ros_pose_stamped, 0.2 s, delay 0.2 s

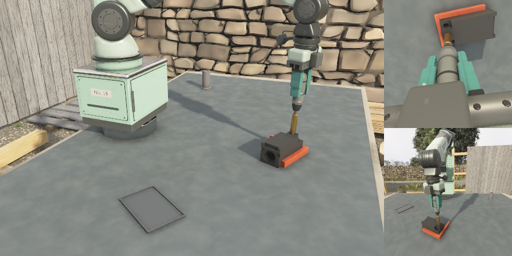R 565 32 196, -2 3 -100, -40 -92 -2, 31. Camera 638 -919 476, -36 84 -40, 92 39 -1
pose: {position: {x: 0.5646, y: 0.0320, z: 0.1965}, orientation: {x: -0.979, y: 0.204, z: 0.013, w: 0.012}}
gripper: {position: 0.0306}

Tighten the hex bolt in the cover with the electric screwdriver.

pose: {position: {x: 0.5624, y: 0.0362, z: 0.1950}, orientation: {x: -0.979, y: 0.205, z: 0.002, w: 0.000}}
gripper: {position: 0.0206}
